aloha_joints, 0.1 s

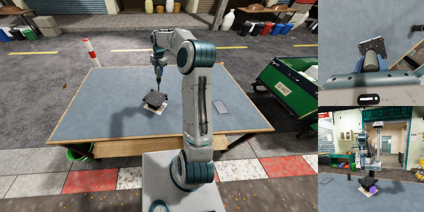R joints 4 36 19 71 -11 75 -117, 650 80 310, -1 0 -100, -74 -67 1, 36. Torso joints 513. Base. Camera 0 143 758, 62 -6 -78, -10 -99 0
[0.063, 0.630, 0.334, 1.235, -0.198, 1.315, -2.044, 0.33, 0.513, 0.000, 0.000, 0.000]

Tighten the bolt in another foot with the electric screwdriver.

[-0.007, 0.698, 0.334, 1.113, -0.214, 1.365, -1.994, 0.24, 0.513, 0.000, 0.000, 0.000]
